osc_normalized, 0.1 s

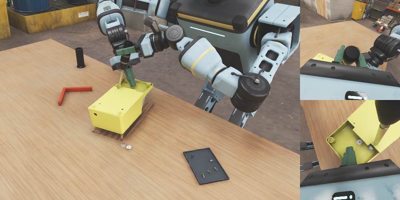R 461 -138 109, 9 55 -83, 99 -16 1, 0. L 520 -127 270, 56 -78 -28, -81 -58 0, 32. Base. Camera 1160 668 656, -61 -61 -51, -71 70 0

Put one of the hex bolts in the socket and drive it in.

[0.000, 0.000, 0.000, 0.000, 0.000, 0.000, 1.00, 0.000, 0.000, 0.000, 0.000, 0.000, 0.000, 0.99, 0.000, 0.000, 0.000]
